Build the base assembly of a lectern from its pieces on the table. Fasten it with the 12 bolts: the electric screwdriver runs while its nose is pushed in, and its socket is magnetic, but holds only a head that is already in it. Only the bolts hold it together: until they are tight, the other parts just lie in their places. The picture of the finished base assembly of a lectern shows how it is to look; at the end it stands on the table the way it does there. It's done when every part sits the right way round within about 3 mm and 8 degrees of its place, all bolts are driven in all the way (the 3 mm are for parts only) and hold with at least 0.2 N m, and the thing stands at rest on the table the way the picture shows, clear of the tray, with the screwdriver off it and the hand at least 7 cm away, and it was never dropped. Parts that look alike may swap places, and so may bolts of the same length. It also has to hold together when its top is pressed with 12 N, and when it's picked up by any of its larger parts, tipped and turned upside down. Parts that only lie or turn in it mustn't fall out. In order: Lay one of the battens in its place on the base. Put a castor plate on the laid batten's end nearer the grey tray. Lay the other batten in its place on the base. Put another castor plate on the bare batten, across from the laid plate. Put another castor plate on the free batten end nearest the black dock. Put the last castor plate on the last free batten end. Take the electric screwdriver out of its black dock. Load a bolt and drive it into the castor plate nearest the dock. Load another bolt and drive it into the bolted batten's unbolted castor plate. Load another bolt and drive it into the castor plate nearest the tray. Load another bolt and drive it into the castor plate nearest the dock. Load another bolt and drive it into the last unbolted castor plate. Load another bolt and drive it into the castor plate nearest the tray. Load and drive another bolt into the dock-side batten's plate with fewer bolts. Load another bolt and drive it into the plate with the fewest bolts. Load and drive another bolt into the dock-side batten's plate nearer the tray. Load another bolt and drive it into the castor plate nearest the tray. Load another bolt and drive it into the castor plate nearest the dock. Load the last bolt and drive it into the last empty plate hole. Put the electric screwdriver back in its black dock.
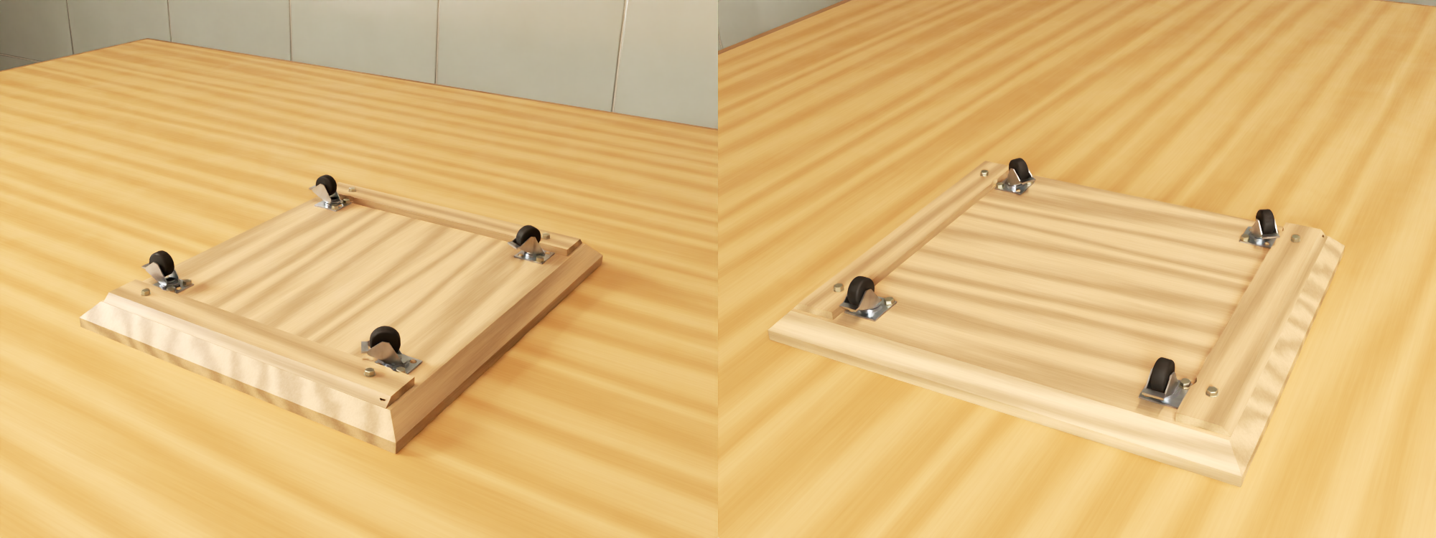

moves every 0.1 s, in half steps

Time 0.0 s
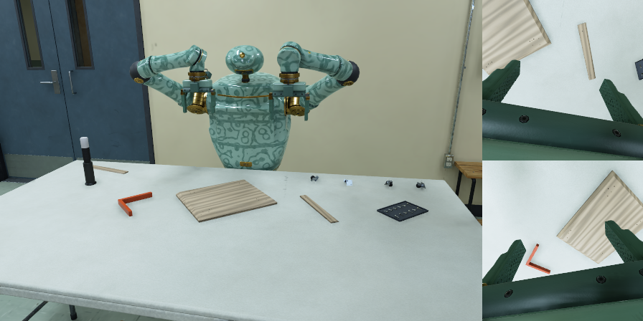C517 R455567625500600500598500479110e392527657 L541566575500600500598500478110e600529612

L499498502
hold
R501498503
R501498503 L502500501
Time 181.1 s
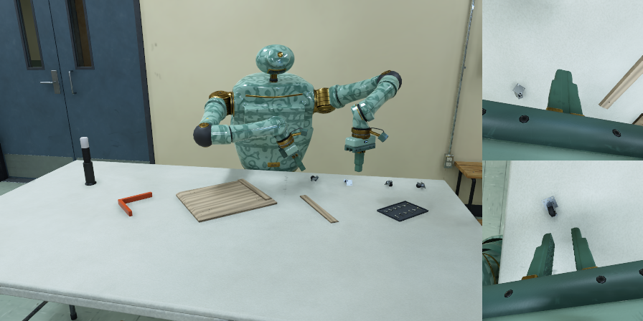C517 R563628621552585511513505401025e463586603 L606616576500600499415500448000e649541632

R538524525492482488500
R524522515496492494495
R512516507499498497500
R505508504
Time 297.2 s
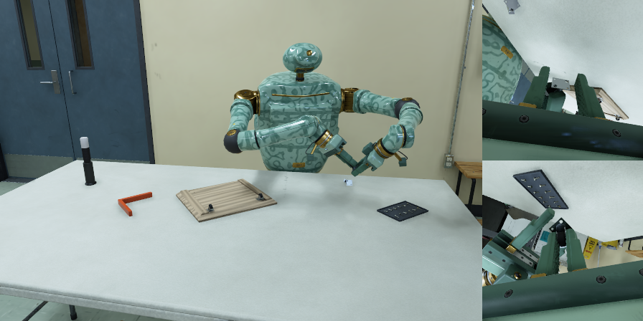C517 R601608571575564481482546587011e492591599 L601613570453571552453529417036e658565606

L506492496
L510484489
R497496501 L513476481
R496494500 L517472478
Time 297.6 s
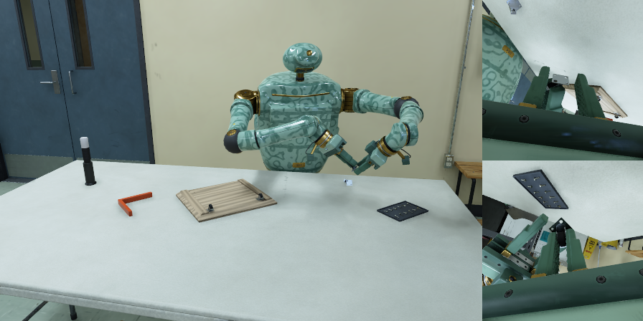C517 R601608571575564481482546587011e492591599 L603611568453571552453530417036e657563605

R491490501 L518472479
R490488505 L514476484
R490490505 L509484493
R492492504e491490501
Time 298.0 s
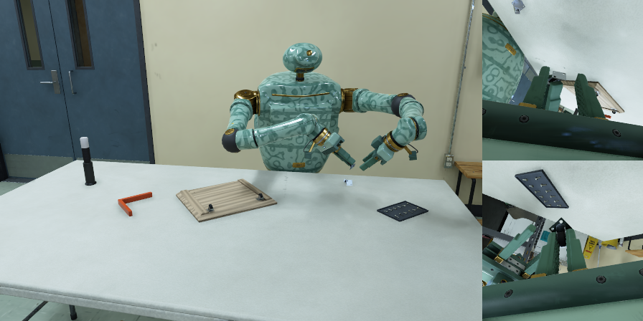C517 R599606572575564481482546587011e490590599 L606606564453571552453529417036e654560604

L502498501
hold
R499500502
hold
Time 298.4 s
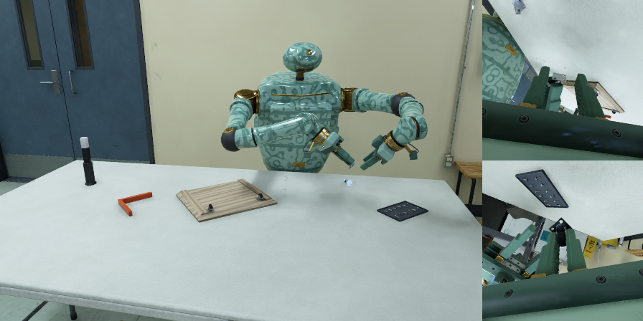C517 R599606572575564481482546587011e489589599 L607606564453571552453530417036e654560604

hold
B499498500
B496494500
B491488500
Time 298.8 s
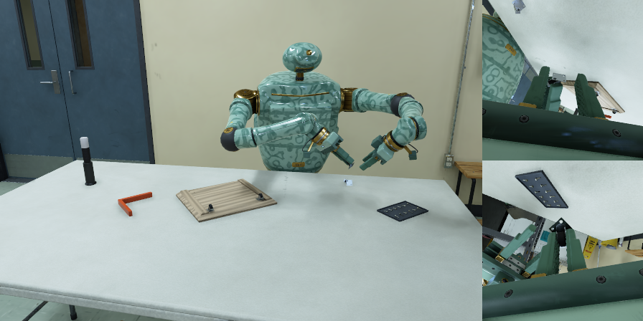C517 R598606572574564481482546587011e488589600 L606606565453571552453530417036e653560605

B486481500
B481475500
B477469500
B473463499
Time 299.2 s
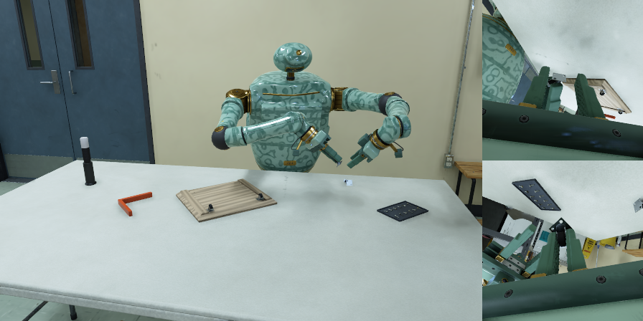C517 R587606580574564481482546587011e478589607 L595606572453571552453530417036e642560612

B470459499
B468456500
B466453500
B464451500
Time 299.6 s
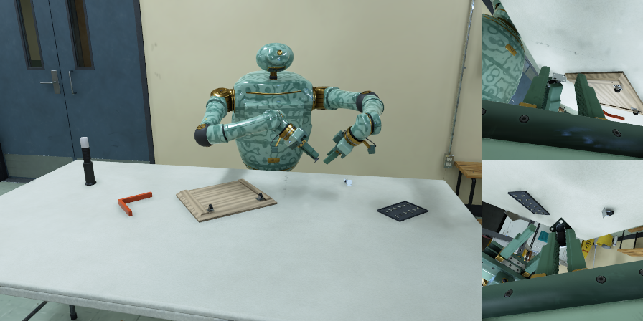C517 R568606592575564481482546587011e459589620 L576606585453571552452530417036e623560625

B463450500
B463450499
B464451499
B466453500
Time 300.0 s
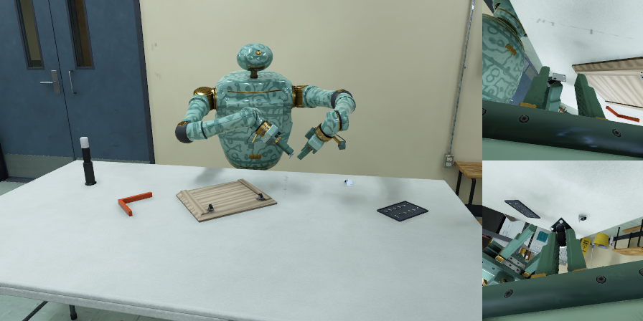C517 R545606608575564481483546587011e437589636 L554606600453571552452530417036e601560640

B468456500
B470460499
B474464499
B478469500
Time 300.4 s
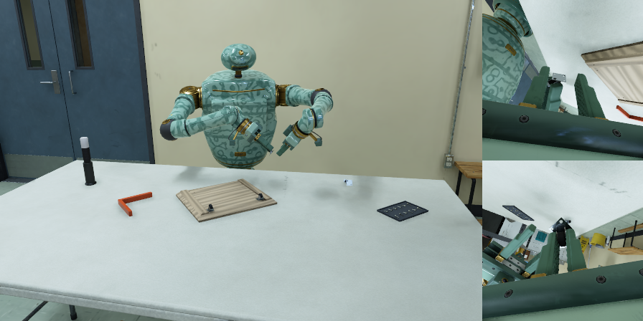C517 R529606619575564481483546587011e419589648 L537606611454571552452530417036e583560652

B482475500
B486481500
B491488500
B496495500
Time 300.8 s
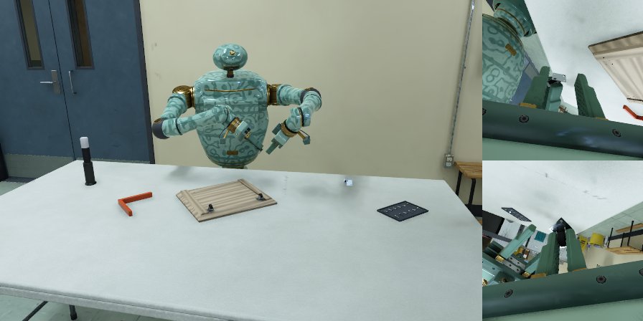C517 R519606626575564481483546587011e410589654 L527605618454572552452530417036e574560658

hold
hold
hold
hold
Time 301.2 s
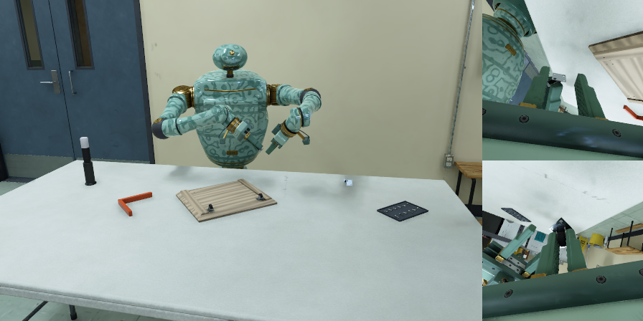C517 R519606626575564481483546587011e410589654 L527606618453571552452530417036e574560658

hold
hold
hold
hold
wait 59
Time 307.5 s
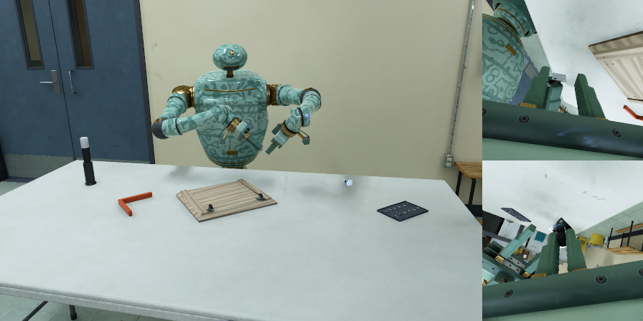C517 R519606626575564481483546587011e410589654 L527606618453571552452530417036e574560658

R494500498501500503500 L506500500496502500500
R484502492502502505500 L516504502491504501500
R468508484507504509500 L535510502483510500500
R451514476512508515500 L555514501472514500496
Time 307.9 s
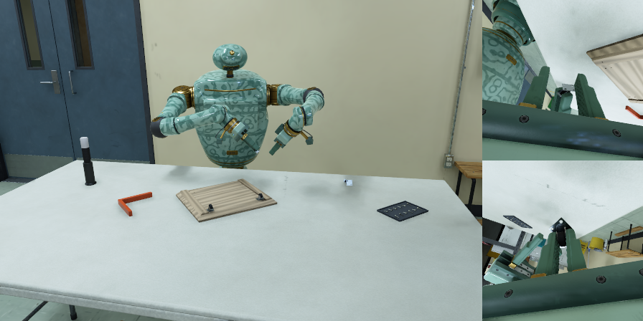C517 R514608623571568482482542589011e408588654 L532607618456576548448522417036e578559660

R433518467515510523500 L573520499461520501500
R417524459517512528500 L591526497453526500500
R408526455519514530500 L603528498448532496500
R402526453520516533500 L610526496447536493500
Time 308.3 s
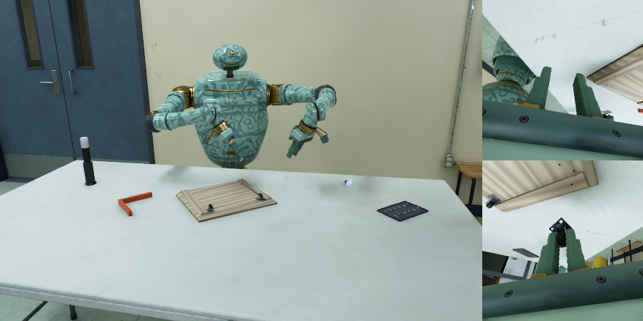C517 R496613613554583486484527595011e403581653 L552613618465590526432495427032e593558669

R398526452520516533500 L612526497446538491500
R397530451519518535500 L612528497447538487500
R395530450517518536500 L612528497449538483500
R395524450515518535500 L612526497452538480500
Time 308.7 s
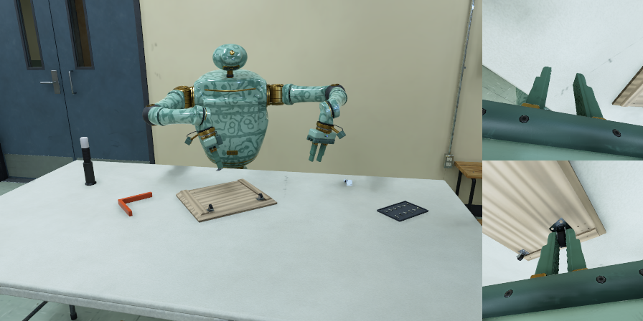C517 R474620602530595492492511599011e401573653 L576619617479598498413481455032e608559685

R398524454513518535500 L612526497455540477500
R403530456511518534500 L611526499457540473500
R418534461510516529500 L601524497461536473500
R435536469508512524500 L589524495465530474500
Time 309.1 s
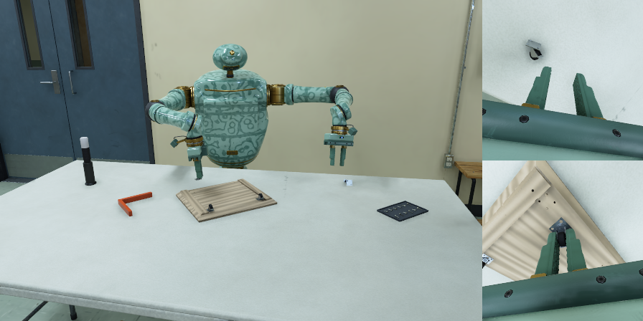C517 R455626593508600499503501600011e405568651 L599625617494596472401490487032e617562700

R457536478505508517500 L571528492473524480500
R475534487500504511500 L553530490480516484500
R488528491500502506500 L532528488489510490500
R497520497 L514524490493504495500
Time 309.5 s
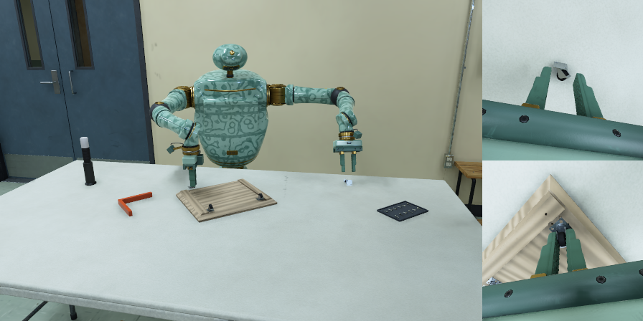C517 R450633590501600500506500600011e410570650 L609631615500592461400500499032e619565706

R502512501 L505516491
R502504501 L501508496
hold
hold
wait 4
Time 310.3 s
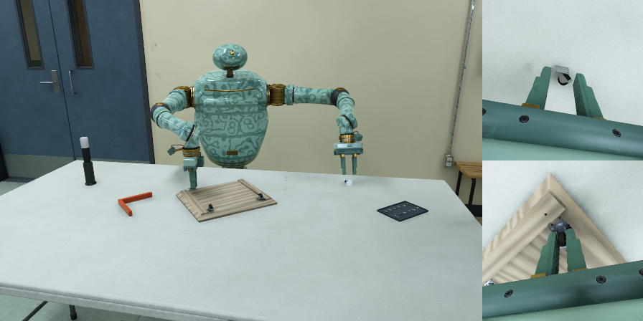C517 R451634590501600500506500600011e410571650 L610633614500592460400500499032e619566705

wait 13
R500500500
R500506500501500498500
R500508500
R498506499
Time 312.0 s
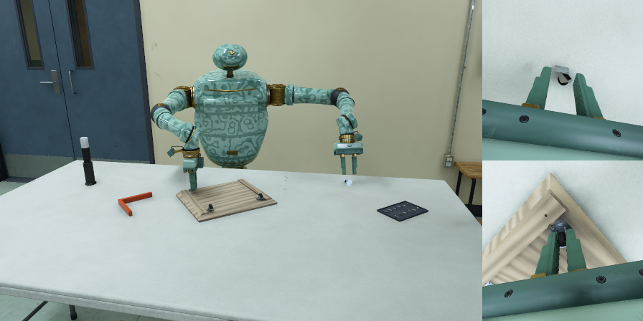C517 R451636589502600500506499600011e411572650 L610633614500592460400500499032e619566705

R500504500
R502504501
R501504503
R499504502
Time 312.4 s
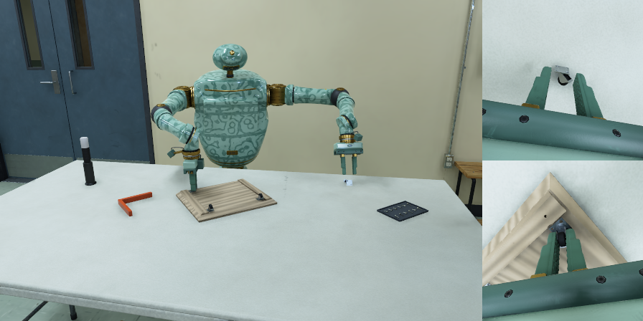C517 R451637590502600500506499600011e411573650 L610633614500592460400500499032e619566705

hold
R500502500
R500504500
R500498500
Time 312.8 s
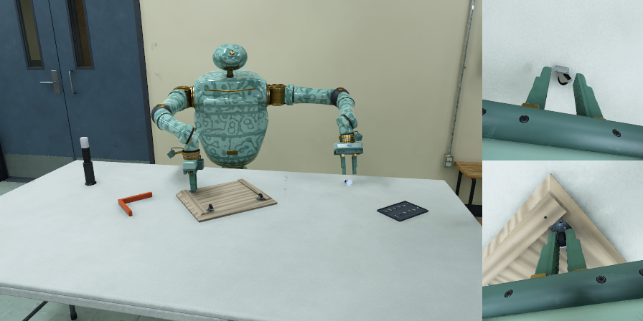C517 R451637589501600501506499600011e411573650 L610633614500592460400500499032e619566705

hold
hold
hold
hold
R499500502
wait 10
R500498500500500500514
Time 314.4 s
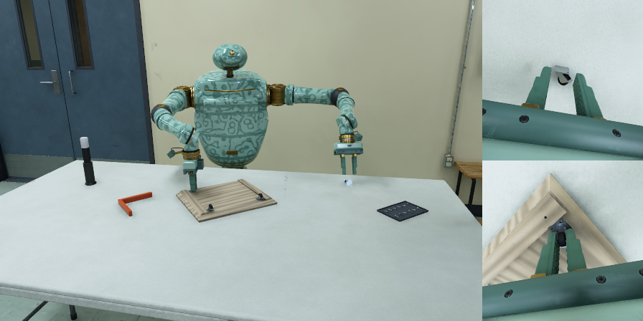C517 R451637589502600500506499600011e411573650 L610633614500592460400500499032e619566705

R500498500500500500509
hold
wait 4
R499500502
hold
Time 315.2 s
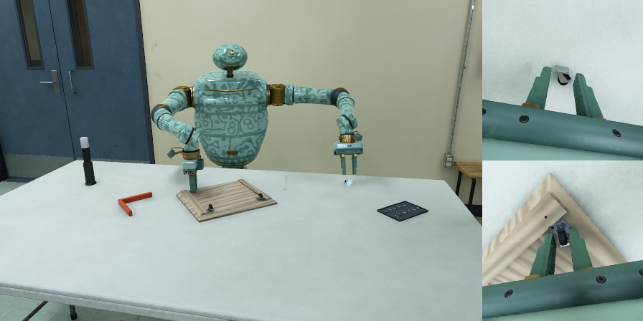C517 R451637589502600501506499600020e411573650 L610633614500592460400500499032e619566705

hold
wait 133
R500490500 L499506497
R500480500 L498516495
R499464502 L499528491
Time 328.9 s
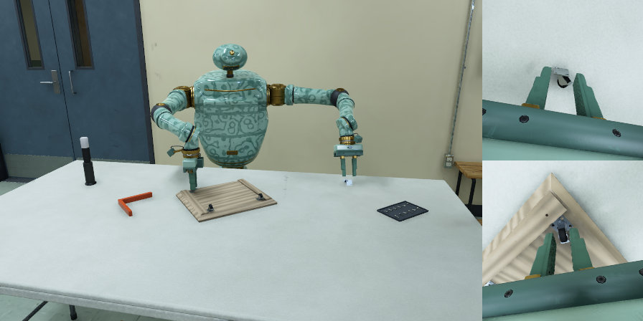C517 R451635589502600500506499600020e411572650 L609636613500592460400500499032e619567704

R497446503 L500538487
R484440515 L500534487
R465452536 L499524491
R446464559 L500512496500500500500
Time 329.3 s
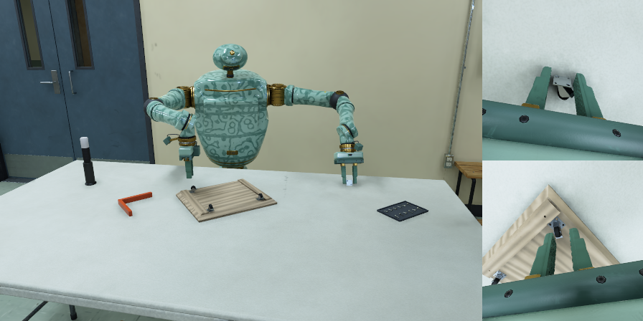C517 R446624594501600500506500600020e403565651 L610642610500592460400500499032e617569700

R432470573 L499502497500500500468
R426476579
R423480580
R427482577502500501500
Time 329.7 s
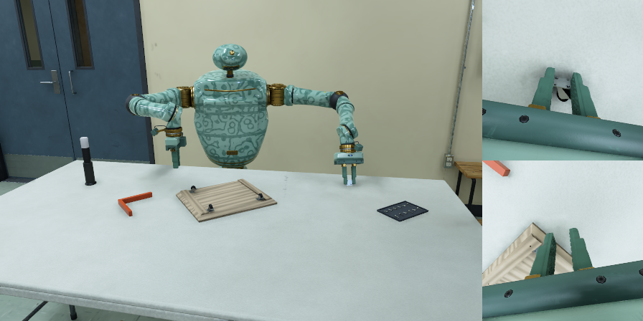C517 R430619610501600499506501600020e381563661 L609642610500592460400499499023e617569700

R431482571
R450484554
R474492531502500501500
R491498512
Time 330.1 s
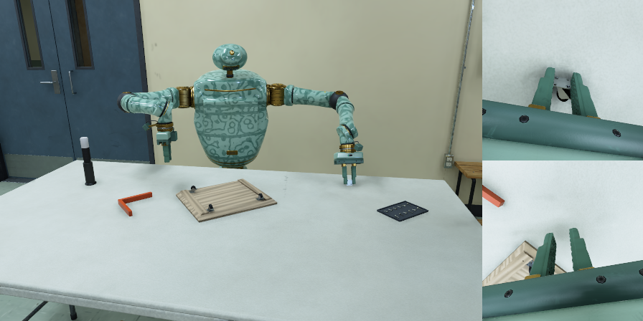C517 R421616619501600499506501600020e369561671 L610642610500592460400500499022e617569700

hold
hold
hold
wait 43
R508498501501502498500 L500494500
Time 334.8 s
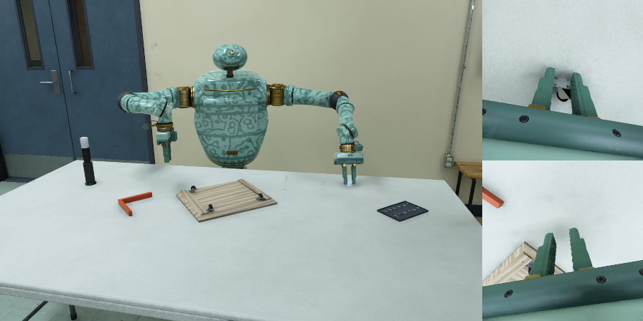C517 R421616619501600500506500600020e369561671 L610642610500592460400500499022e617569700

R519496501502504494500 L500488500
R537492499505506487500 L493476502500496504500
R556490497507510481504 L482462504500488511500
R575486498509514476500 L466450506502478518500
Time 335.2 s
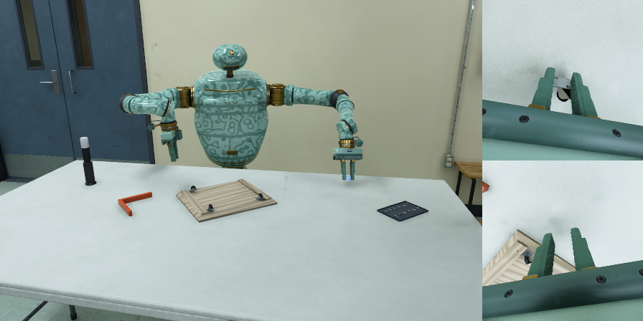C517 R431615619512599504512495599024e372563669 L607636610498592460400494493022e617568701

R591484497511516470500 L452442510502470524500
R604482496515518465500 L432440511503460533500
R611478494518518464500 L412446512506452541500
R613476495520518465500 L399456514509446544500
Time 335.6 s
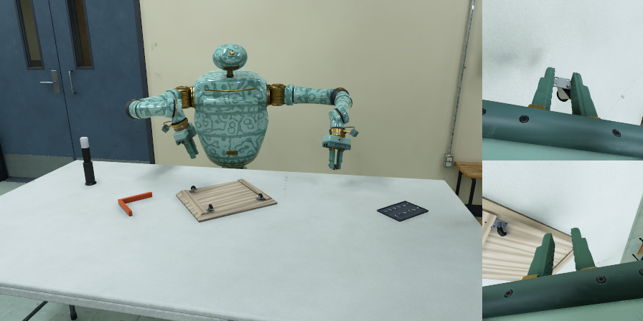C517 R453610618536592513521478595024e380568662 L591624612487591460412471462022e618566703

R613476495520518465500 L394466516513444545500
R614478493520518463500 L391476519518442545500e493494485
R612478492522518463500 L387484518520444544500
R614478493521518465500 L386488520523444543500
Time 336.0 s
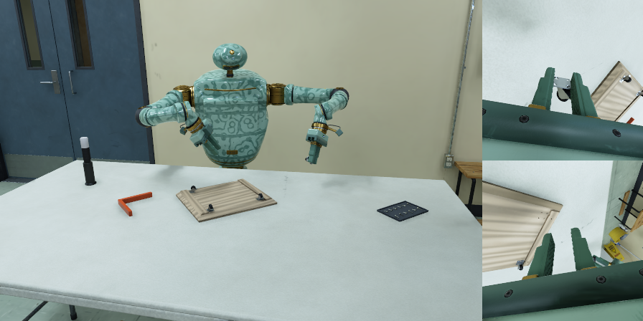C517 R477606617560577521525457587024e392575657 L567620615474589463449455427022e617565700

R614478493523516466500 L385492522526446539500
R611478494523514466500 L388490520528446538500
R606482497522512470500 L389488518534446536500e474502454
R592488500518510475500 L393486518535446532500
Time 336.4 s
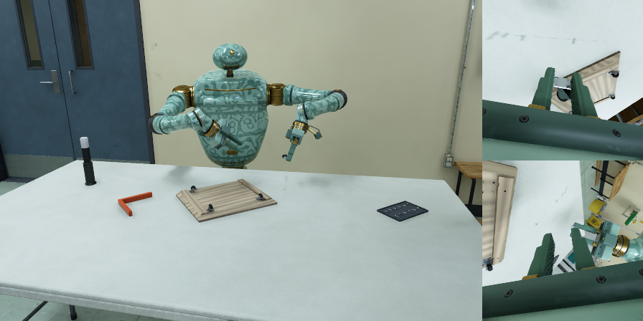C517 R500602616577558527521438575024e407583653 L543618619463588469495466406022e612566691

R578496501514508480500 L395484519534448530500
R561504503509506486500 L408482517531454524500
R547508507 L426484515527464519500
R530510507501502496500 L446486512520474514500
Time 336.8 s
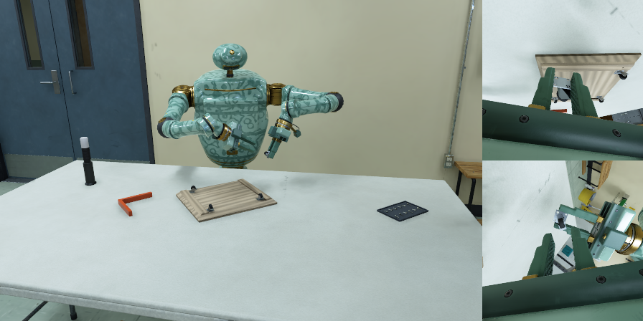C517 R511602617582550528518432571024e416588653 L526615621458587475527486405022e605567681

R517510506 L465488508514482509500e485496482
L481492506507490505500
hold
R501498503
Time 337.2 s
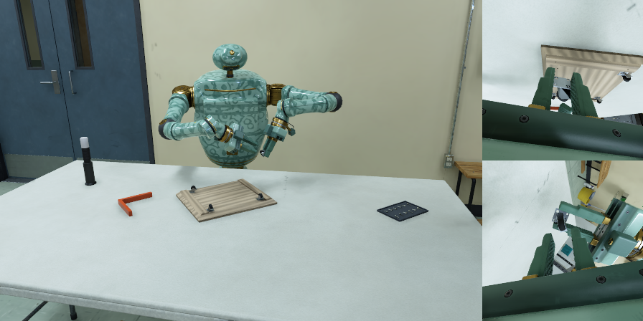C517 R513604617583549527518431570024e417589653 L521614622456587477536493407022e603567679

L500500500
L500500500
hold
hold
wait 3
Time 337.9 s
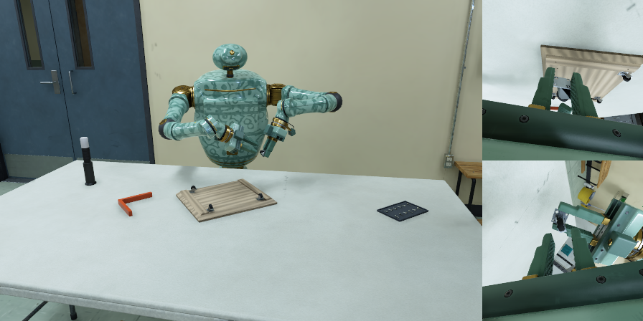C517 R513604617583549527518431570024e417589653 L521614622456587477536493407022e603567679

R504502501
R511508506499498502500
R522514510
R530518511501498503500
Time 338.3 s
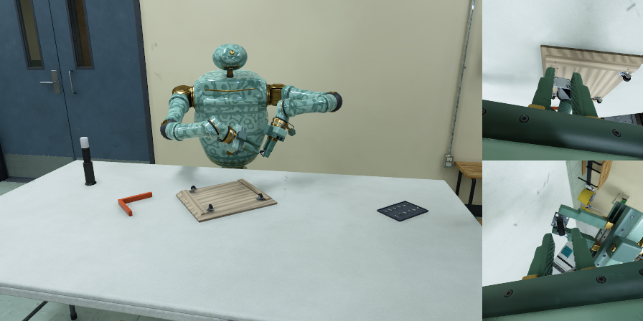C517 R517606619582550528518431571024e419590653 L521614622456587477536493407022e603567679

R530518511
R524514511
R514510507
R507504505
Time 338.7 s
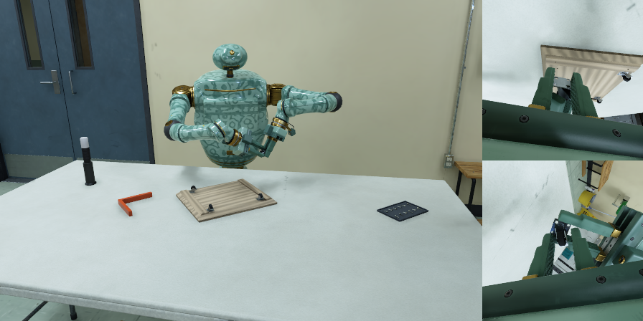C517 R521609620582550529518431570024e423591653 L521614622456587477536493407022e603567679

hold
hold
R500500500500500500476
hold
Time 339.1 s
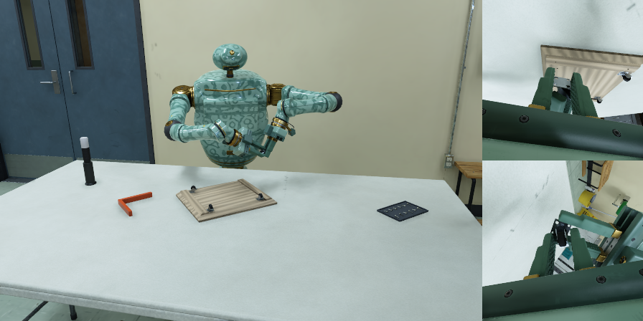C517 R521609620582550529518431570022e423591653 L521614622456587477536493407022e603567679

hold
hold
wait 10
L499498502500500500514
L499498502500500500513
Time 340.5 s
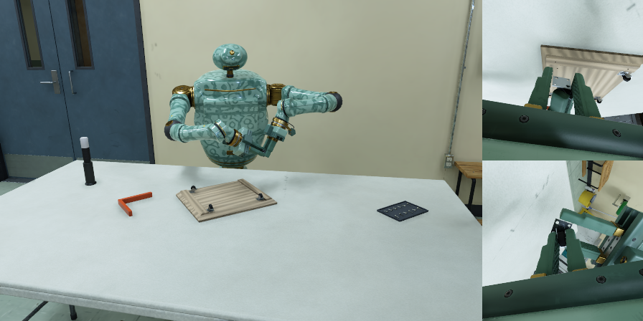C517 R521609620581550529518431570011e424591653 L521614622456587477536493407036e604567679

hold
hold
L500500500
hold
hold
hold
R499498502 L499498502
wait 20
L503494503
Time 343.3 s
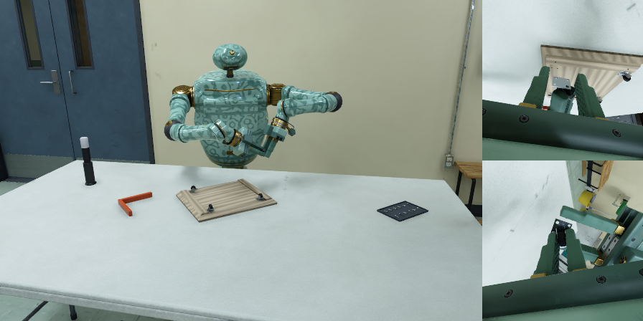C517 R521609620582550529518431570011e423591653 L521614622456587477536493407035e603567679

L505488504
R497498501 L513480505501500498500
R494498500 L523474506501500496500
R487500495495500507500 L540478506506500489500
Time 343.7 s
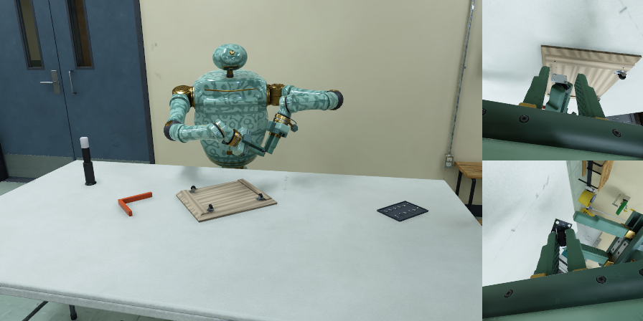C517 R520609620581551529518431570011e423591653 L525609623458588478535493407035e605565680

R477506494492498516500 L557486506510500480500
R466516489488498532500 L575502504513500471500
R454524487484498543500 L587516500518500462500
R446532484478498558500 L588526498522500459500
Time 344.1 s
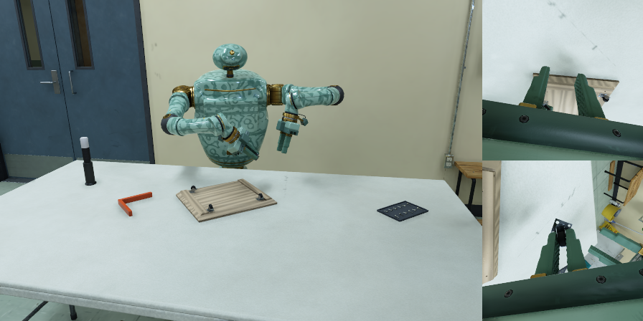C517 R512614617565572523533446577011e421584651 L542611624479597489534497406035e606560681

R439540480474496569500 L580530498519500460500
R439544480473496573500 L565526498514500467500
R440544482474496569500 L548516498511500476500
R449542483478498558500 L526510499506500485500
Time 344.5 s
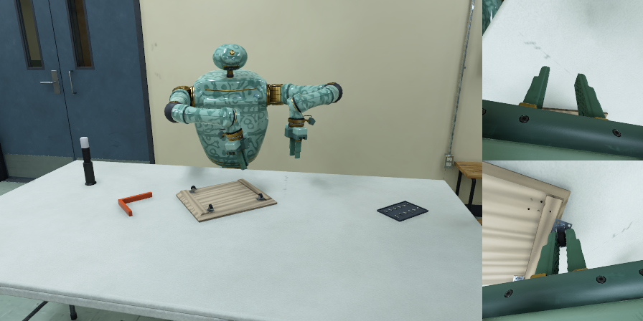C517 R500623613521597507549483586011e426569649 L554616624499600499534500406035e603556679

R458542487483498547500 L511504500
R473540492488498532500
R484536496493500519500
R494528500497500509500
